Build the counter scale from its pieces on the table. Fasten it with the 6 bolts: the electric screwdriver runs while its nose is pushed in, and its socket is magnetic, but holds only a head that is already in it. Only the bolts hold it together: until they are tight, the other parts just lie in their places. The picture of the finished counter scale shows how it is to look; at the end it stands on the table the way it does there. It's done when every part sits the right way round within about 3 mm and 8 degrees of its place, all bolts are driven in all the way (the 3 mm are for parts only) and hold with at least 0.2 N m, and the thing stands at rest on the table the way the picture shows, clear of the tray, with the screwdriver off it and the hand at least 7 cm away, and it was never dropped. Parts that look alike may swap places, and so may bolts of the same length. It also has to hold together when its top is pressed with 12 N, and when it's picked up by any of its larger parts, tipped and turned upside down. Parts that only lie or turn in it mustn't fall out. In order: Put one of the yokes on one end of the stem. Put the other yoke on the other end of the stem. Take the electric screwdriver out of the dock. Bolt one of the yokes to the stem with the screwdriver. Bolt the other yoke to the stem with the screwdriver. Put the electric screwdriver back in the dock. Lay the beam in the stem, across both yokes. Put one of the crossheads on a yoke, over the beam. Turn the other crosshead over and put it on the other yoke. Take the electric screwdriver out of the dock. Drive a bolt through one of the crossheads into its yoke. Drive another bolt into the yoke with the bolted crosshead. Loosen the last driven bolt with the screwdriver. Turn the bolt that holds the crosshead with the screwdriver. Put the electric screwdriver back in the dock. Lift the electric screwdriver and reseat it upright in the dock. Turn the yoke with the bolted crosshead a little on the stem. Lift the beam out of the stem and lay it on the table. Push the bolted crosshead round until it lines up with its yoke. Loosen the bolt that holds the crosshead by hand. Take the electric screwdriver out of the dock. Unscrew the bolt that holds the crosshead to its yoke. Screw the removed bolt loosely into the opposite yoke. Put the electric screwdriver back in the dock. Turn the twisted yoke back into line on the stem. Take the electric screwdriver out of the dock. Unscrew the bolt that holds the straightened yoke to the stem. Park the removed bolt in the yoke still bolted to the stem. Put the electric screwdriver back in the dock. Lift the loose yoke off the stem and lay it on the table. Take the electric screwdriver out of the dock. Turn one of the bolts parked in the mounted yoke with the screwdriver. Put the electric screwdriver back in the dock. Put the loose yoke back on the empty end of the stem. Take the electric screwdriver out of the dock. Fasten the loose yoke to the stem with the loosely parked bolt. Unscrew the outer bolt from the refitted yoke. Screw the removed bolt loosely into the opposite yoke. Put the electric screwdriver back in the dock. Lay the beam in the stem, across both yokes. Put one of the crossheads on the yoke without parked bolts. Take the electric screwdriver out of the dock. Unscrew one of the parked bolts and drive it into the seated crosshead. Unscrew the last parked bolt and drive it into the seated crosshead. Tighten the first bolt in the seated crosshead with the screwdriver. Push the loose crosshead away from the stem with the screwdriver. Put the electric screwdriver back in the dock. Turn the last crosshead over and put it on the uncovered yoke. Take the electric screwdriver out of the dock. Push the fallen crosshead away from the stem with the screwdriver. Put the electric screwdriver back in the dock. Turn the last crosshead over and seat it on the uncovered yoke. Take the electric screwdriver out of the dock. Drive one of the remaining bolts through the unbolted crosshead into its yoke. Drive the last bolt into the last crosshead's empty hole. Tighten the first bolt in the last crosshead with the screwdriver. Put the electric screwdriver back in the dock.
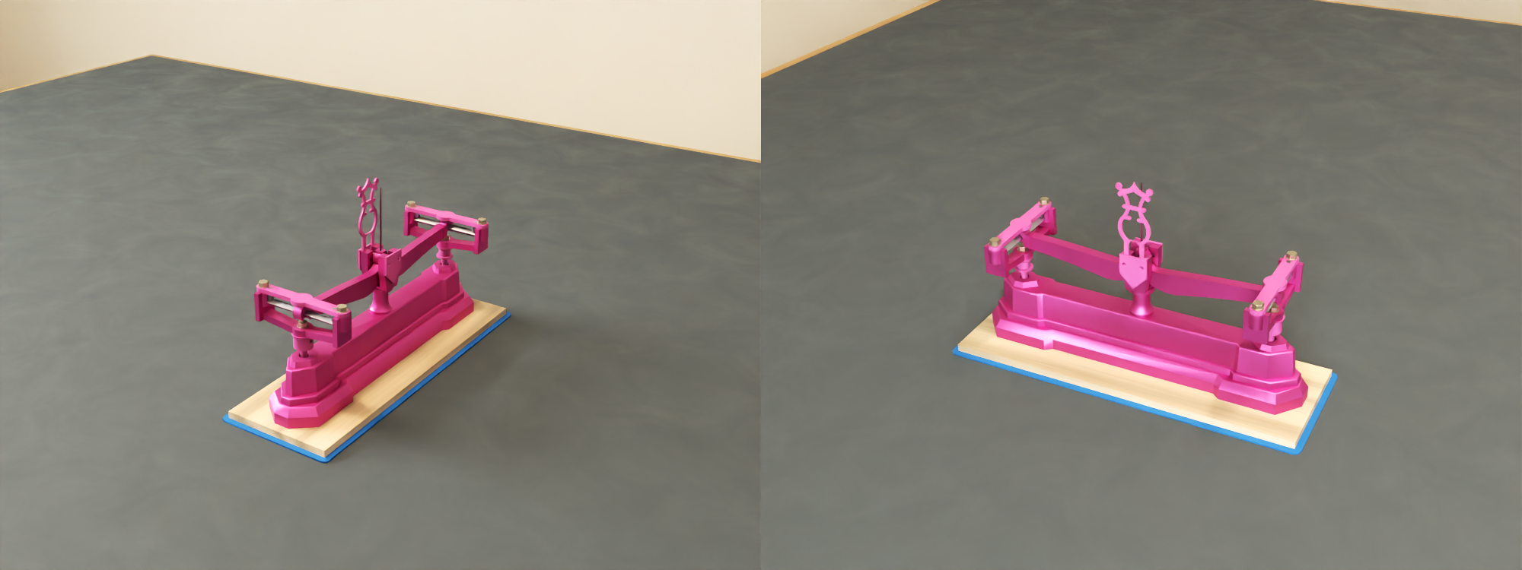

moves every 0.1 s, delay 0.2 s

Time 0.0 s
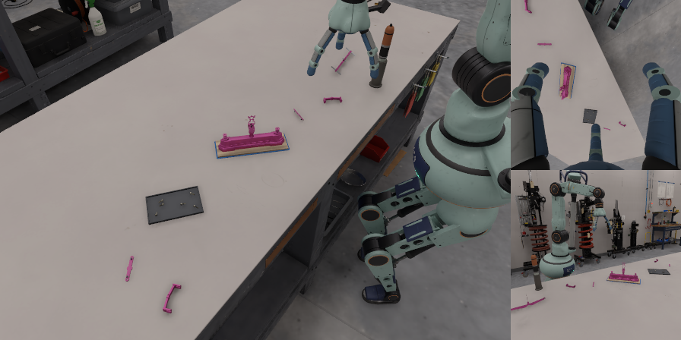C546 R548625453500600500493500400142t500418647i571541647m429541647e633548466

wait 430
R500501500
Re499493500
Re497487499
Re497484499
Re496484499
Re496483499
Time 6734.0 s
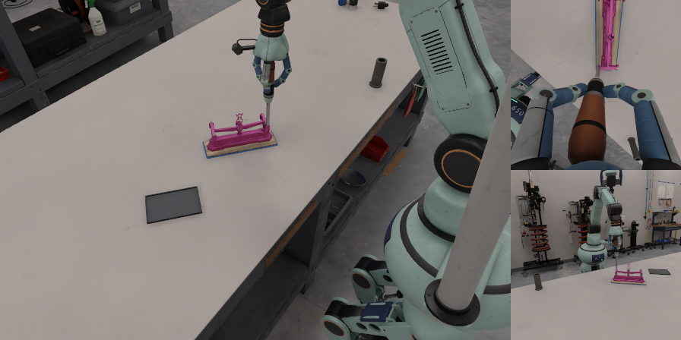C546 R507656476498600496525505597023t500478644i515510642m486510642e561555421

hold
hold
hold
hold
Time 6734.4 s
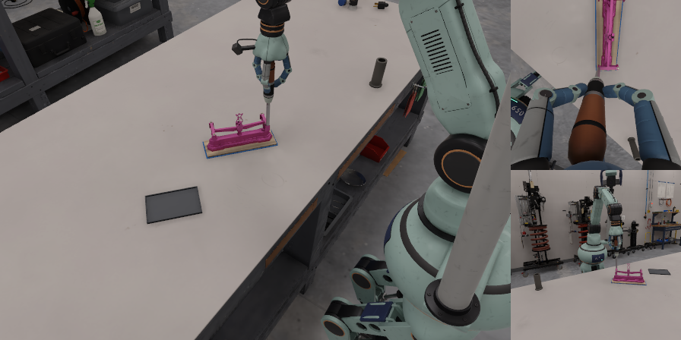C546 R507656476498600496525505597023t500478644i515510642m486510642e561555421

hold
Rm530489479
hold
hold
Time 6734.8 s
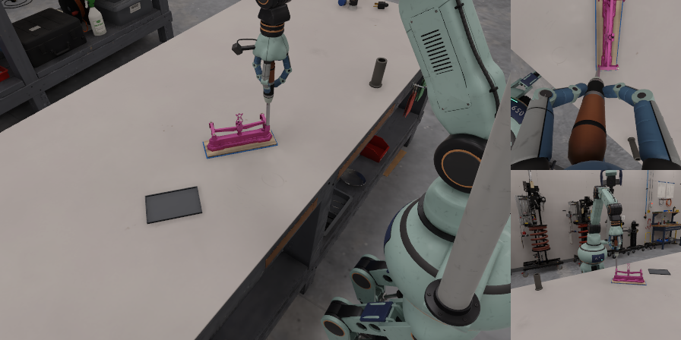C546 R507656476498600496525505597023t500478644i515510642m486510642e561555421

hold
hold
hold
hold
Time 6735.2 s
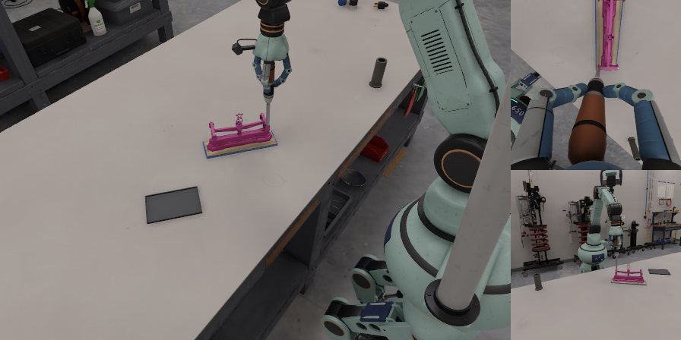C546 R507656476498600496525505597023t500478644i515510642m486510642e561555421

hold
hold
hold
hold
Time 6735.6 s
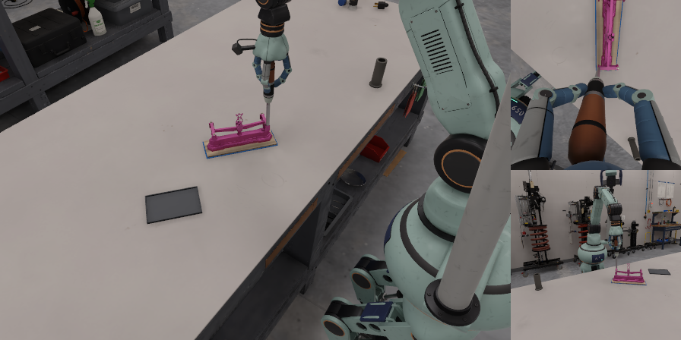C546 R507656476498600496525505597023t500478644i515510642m486510642e561555421

hold
hold
hold
hold
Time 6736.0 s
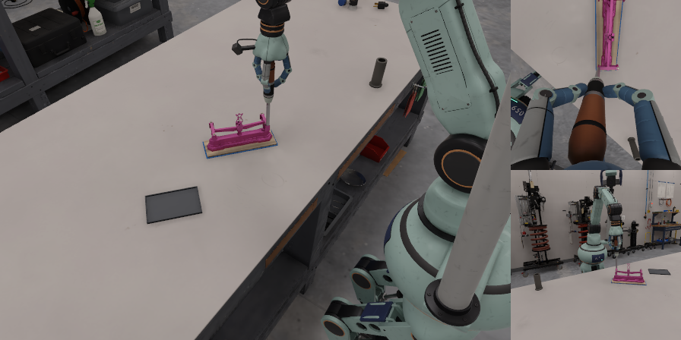C546 R507656476498600496525505597023t500478644i515510642m486510642e561555421

hold
Rt500519490
hold
hold
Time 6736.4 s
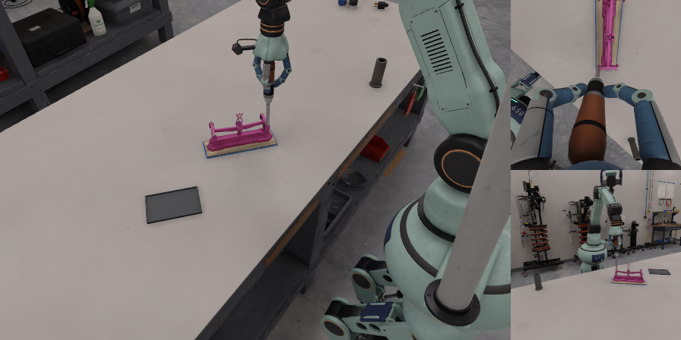C546 R507656476498600496525505597023t500478644i515510642m486510642e561555421

hold
hold
hold
hold
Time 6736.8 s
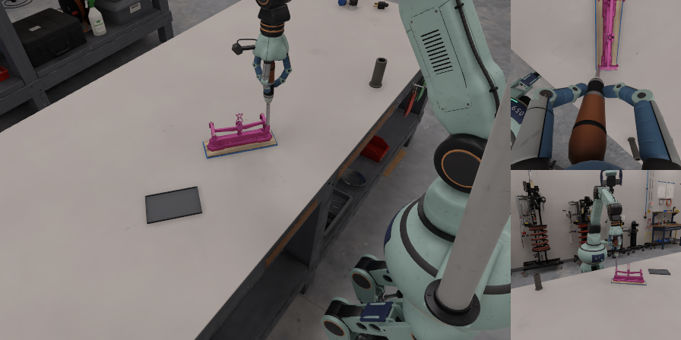C546 R507656476498600496525505597023t500478644i515510642m486510642e561555421

hold
hold
hold
hold
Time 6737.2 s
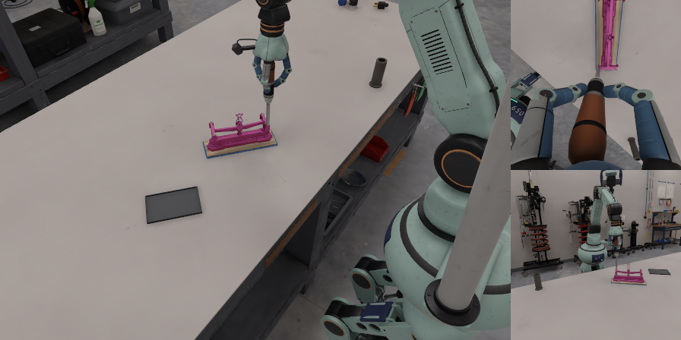C546 R507656476498600496525505597023t500478644i515510642m486510642e561555421

hold
hold
hold
hold
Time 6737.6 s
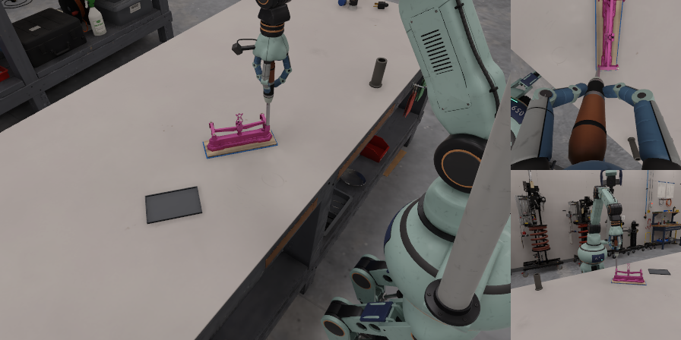C546 R507656476498600496525505597023t500478644i515510642m486510642e561555421

hold
hold
hold
hold
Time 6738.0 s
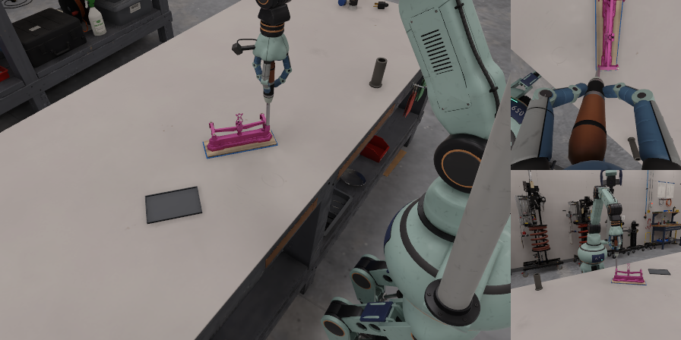C546 R507656476498600496525505597023t500478644i515510642m486510642e561555421

hold
hold
hold
hold
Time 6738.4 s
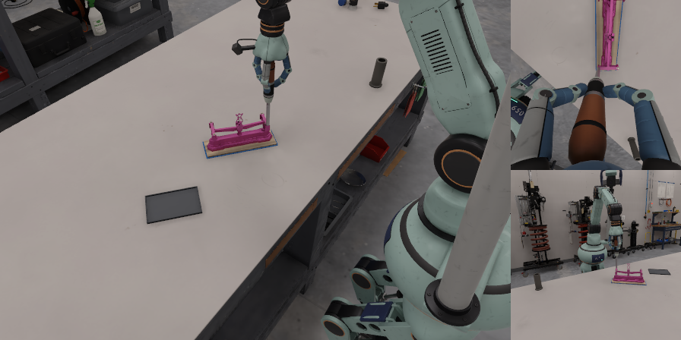C546 R507656476498600496525505597023t500478644i515510642m486510642e561555421

hold
hold
hold
hold
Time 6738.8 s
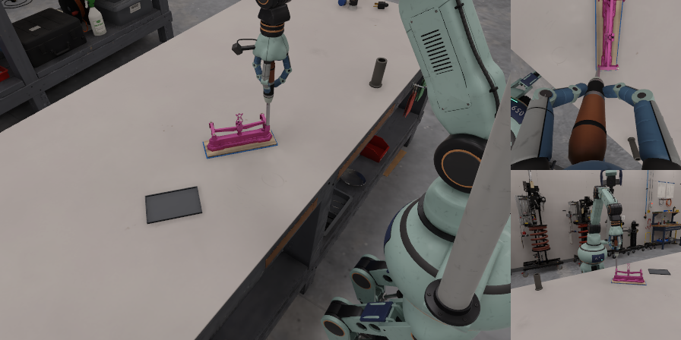C546 R507656476498600496525505597023t500478644i515510642m486510642e561555421

hold
hold
hold
hold
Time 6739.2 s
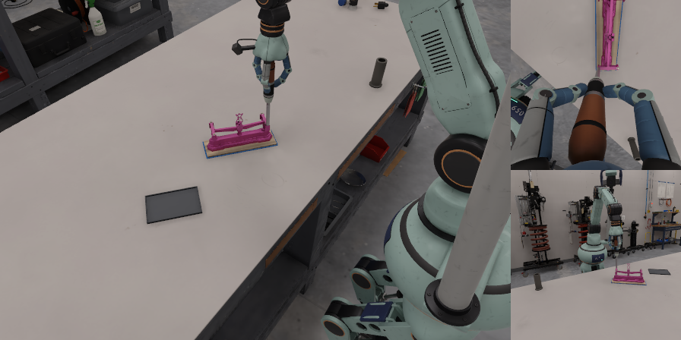C546 R507656476498600496525505597023t500478644i515510642m486510642e561555421

hold
Ri470487478
hold
hold
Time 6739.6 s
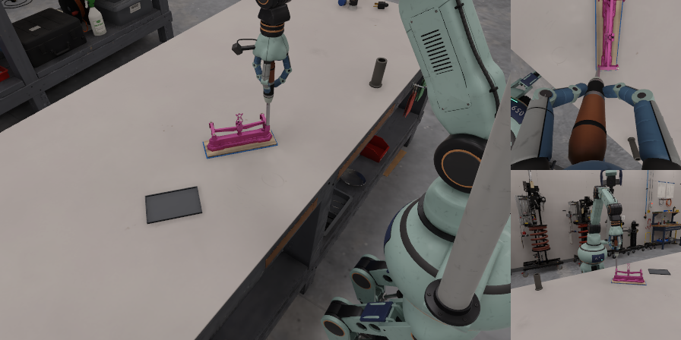C546 R507656476498600496525505597023t500478644i515510642m486510642e561555421

hold
hold
hold
hold
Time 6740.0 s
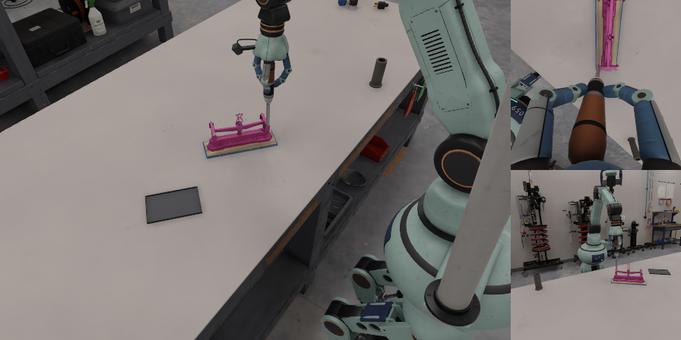C546 R507656476498600496525505597023t500478644i515510642m486510642e561555421

hold
hold
hold
hold
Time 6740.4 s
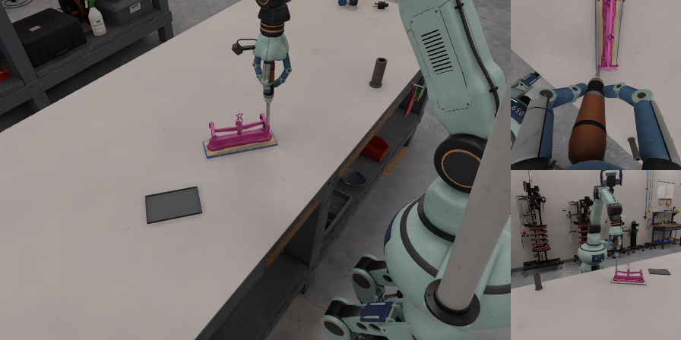C546 R507656476498600496525505597023t500478644i515510642m486510642e561555421

hold
hold
hold
hold
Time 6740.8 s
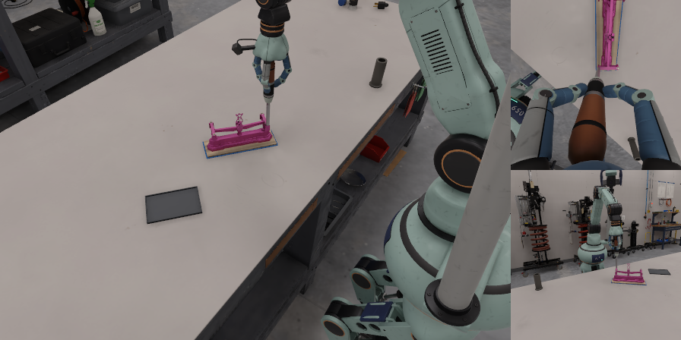C546 R507656476498600496525505597023t500478644i515510642m486510642e561555421

hold
hold
hold
hold
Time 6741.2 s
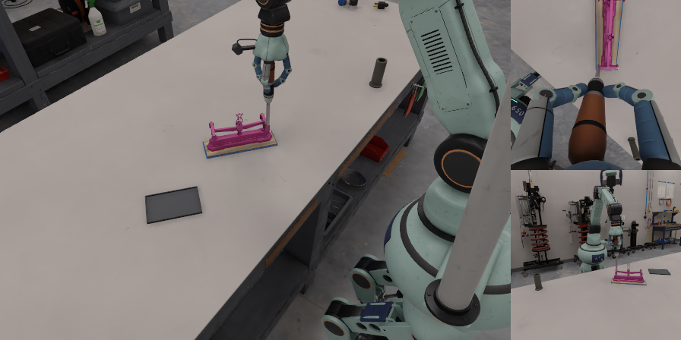C546 R507656476498600496525505597023t500478644i515510642m486510642e561555421

hold
hold
hold
hold
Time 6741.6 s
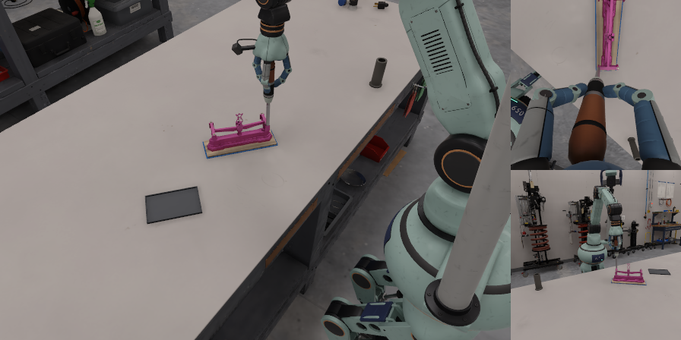C546 R507656476498600496525505597023t500478644i515510642m486510642e561555421

hold
hold
hold
hold
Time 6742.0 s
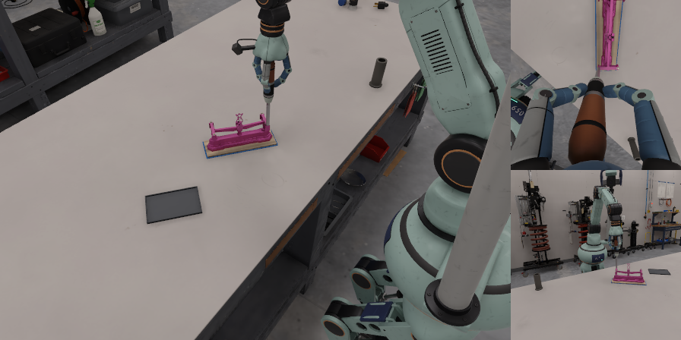C546 R507656476498600496525505597023t500478644i515510642m486510642e561555421

hold
hold
hold
hold
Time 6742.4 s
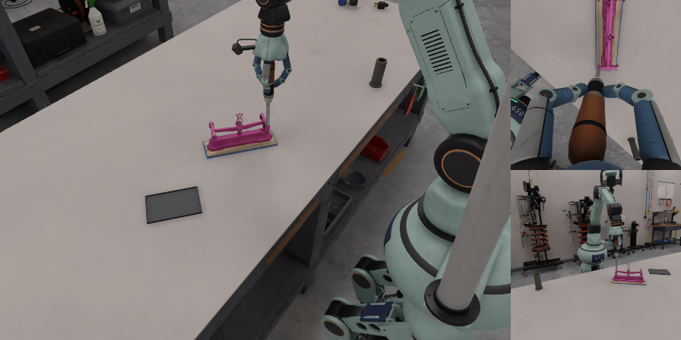C546 R507656476498600496525505597023t500478644i515510642m486510642e561555421

hold
hold
hold
hold
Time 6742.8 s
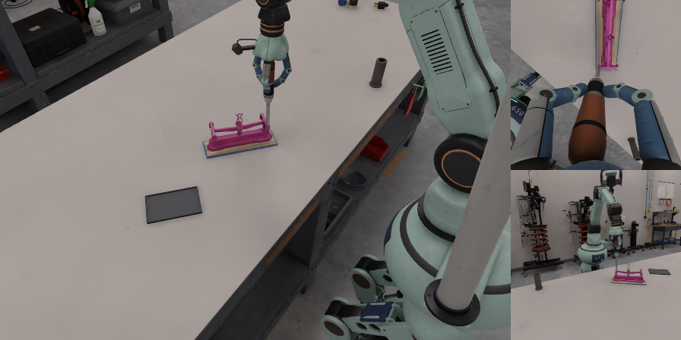C546 R507656476498600496525505597023t500478644i515510642m486510642e561555421

hold
R500501500
R500502500
R500504500
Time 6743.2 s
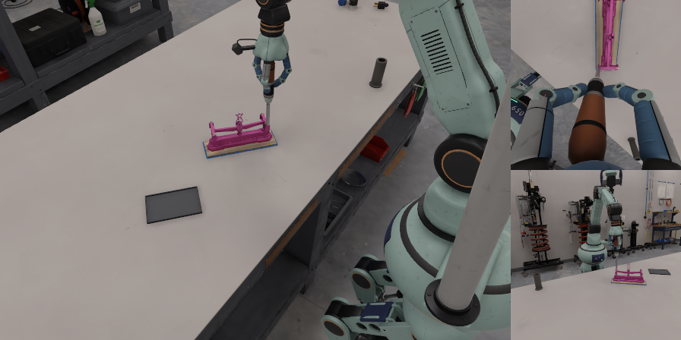C546 R507656476498600496525505597023t500478644i515510642m486510642e561555421

R500506500
R500507500
hold
Ri469488479
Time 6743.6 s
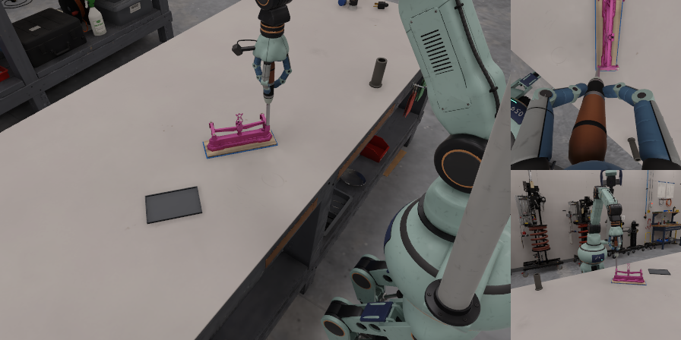C546 R507657476497600496525504597023t500478644i515510642m486510642e561556421

R500505500m529488479
hold
hold
hold
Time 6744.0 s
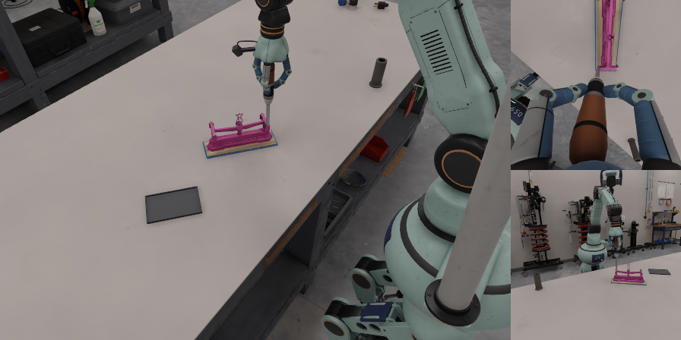C546 R507658476497600496525504597023t500478644i516510642m486510642e561556421

R501505500
Rm529488480
hold
hold
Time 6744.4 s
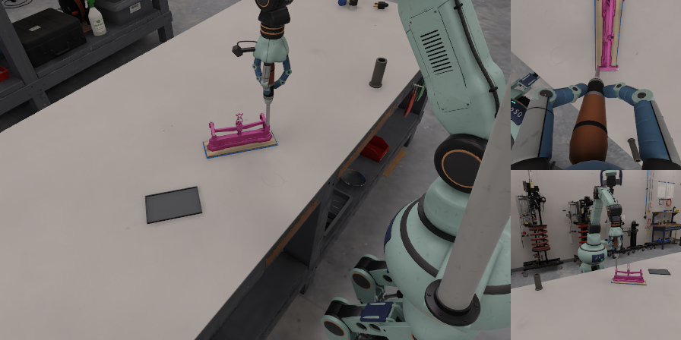C546 R507658476497600496525504597023t500478644i515510642m486510642e561556421

R500503499
R500501499
R500498499
R501497500
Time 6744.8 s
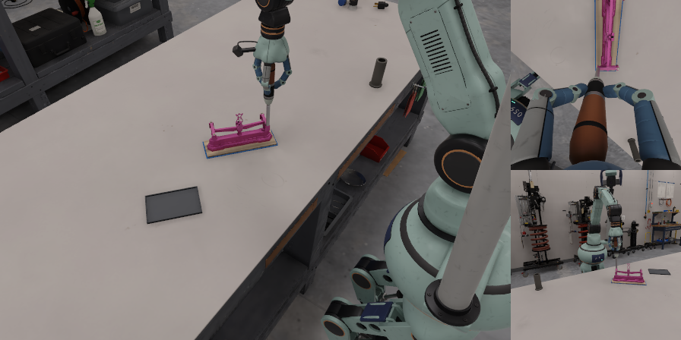C546 R507658476497600496525504597023t500478644i515510642m486510642e561556421

R501498500i467490478m526485480
R500499500
Rt501519490m526485480
Rt501519490
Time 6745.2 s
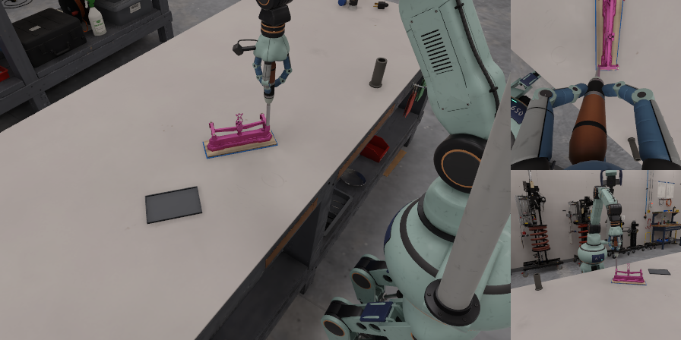C546 R507657476498600496525505597023t500478644i517509642m488512642e562555421

Rt501519490i467490478
Rt501519490m526484480
Rt501519490
Rt501519490i467490478
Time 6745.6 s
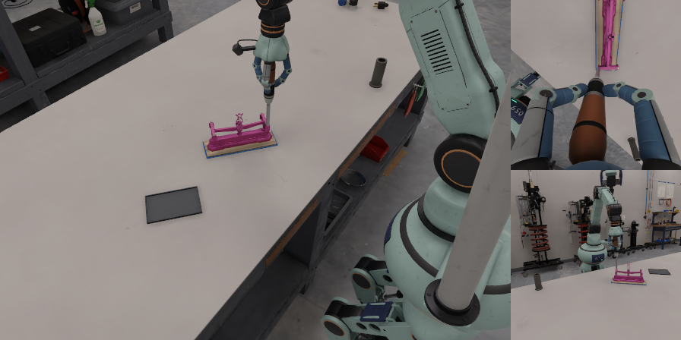C546 R507657476498600496525505597023t500478644i516510642m487512642e562555421

Rt501519490
Rt501519490
R500500500t501519490i468490478
R500501500t501519490m526484479
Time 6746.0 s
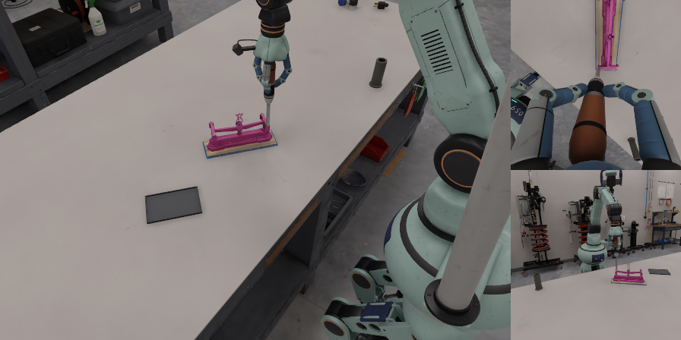C546 R507657476498600496525505597023t500478644i516510642m487512642e562555421

R500505500t501519490i468491478
R500509499t501519490
R500504499t501519490
R500495500t501519490m525483481
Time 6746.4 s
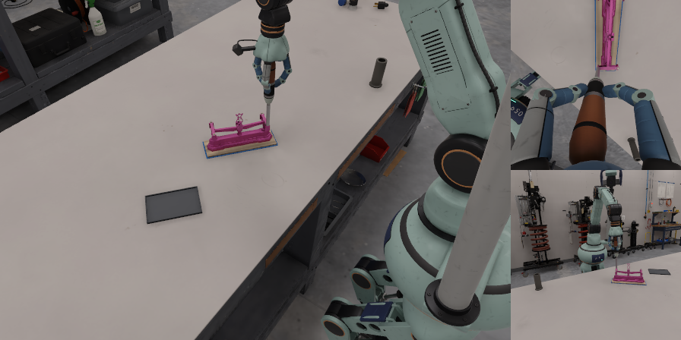C546 R507658476497600496525504597023t500478644i515510642m486512642e561556421

R500495500t501519490i466493478m521480482
Rt501519490i468494480m521478481
Rt501519489m522478480
Rt501519490i471493481m524478480
